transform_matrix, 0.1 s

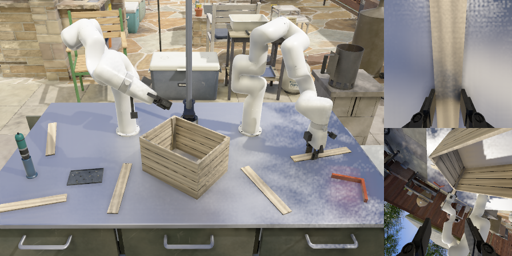R 440 -95 367, 0 84 -54, -85 -29 -45, 58. L 293 590 25, 0 0 -100, 97 25 0, 42. Camera 1581 5 976, -85 1 -53, 1 100 0
right matrix: 0.531 -0.847 -0.003 0.440 -0.454 -0.288 0.843 -0.095 -0.715 -0.447 -0.537 0.367; gripper: 0.058
left matrix: -0.252 0.968 0.001 0.293 0.968 0.252 -0.002 0.590 -0.002 0.000 -1.000 0.025; gripper: 0.042

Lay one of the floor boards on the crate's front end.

right matrix: 0.348 -0.938 -0.005 0.444 -0.323 -0.125 0.938 -0.074 -0.880 -0.324 -0.347 0.379
left matrix: -0.252 0.968 0.001 0.293 0.968 0.252 -0.002 0.590 -0.002 0.000 -1.000 0.028; gripper: 0.033
